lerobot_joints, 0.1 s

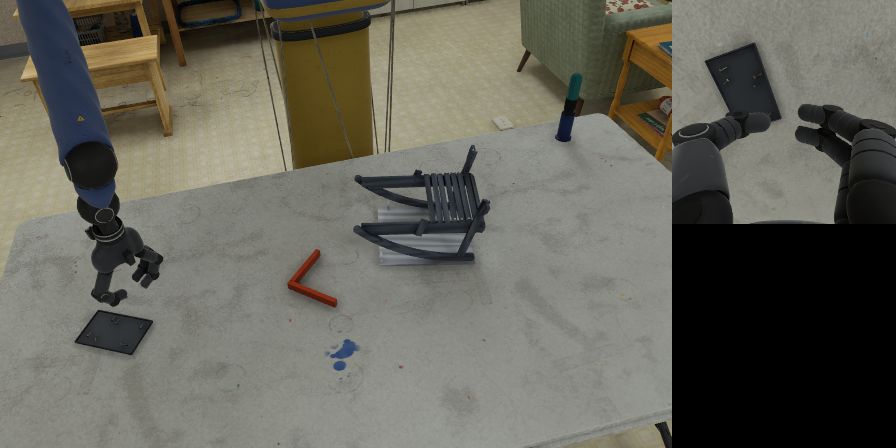R joints 88 51 -124 71 -61 9 -18, 776 -625 93, -8 -5 -100, -65 76 1, 30, tips 0 -27 159, 15 25 160, -15 25 160. Torso joints 877. Base. Camera 1745 -294 1038, -74 11 -66, 21 98 -7
{"j1.pos": 87.9, "j2.pos": 51.1, "j3.pos": -124.3, "j4.pos": 70.9, "j5.pos": -61.1, "j6.pos": 8.9, "j7.pos": -18.3, "grip.pos": 20, "thumb_x.pos": 0.0, "thumb_y.pos": -27.5, "thumb_z.pos": 158.6, "index_x.pos": 15.2, "index_y.pos": 25.4, "index_z.pos": 160.3, "middle_x.pos": -15.2, "middle_y.pos": 25.2, "middle_z.pos": 160.3, "t1.pos": 876.9, "forward.pos": 0.0, "left.pos": 0.0, "turn_left.pos": 0.0}

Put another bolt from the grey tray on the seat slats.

{"j1.pos": 86.1, "j2.pos": 50.1, "j3.pos": -124.4, "j4.pos": 63.4, "j5.pos": -60.4, "j6.pos": 11.4, "j7.pos": -21.5, "grip.pos": 20, "thumb_x.pos": 0.0, "thumb_y.pos": -27.3, "thumb_z.pos": 158.5, "index_x.pos": 15.2, "index_y.pos": 26.0, "index_z.pos": 159.7, "middle_x.pos": -15.2, "middle_y.pos": 25.1, "middle_z.pos": 160.3, "t1.pos": 876.6, "forward.pos": 0.0, "left.pos": 0.0, "turn_left.pos": 0.0}
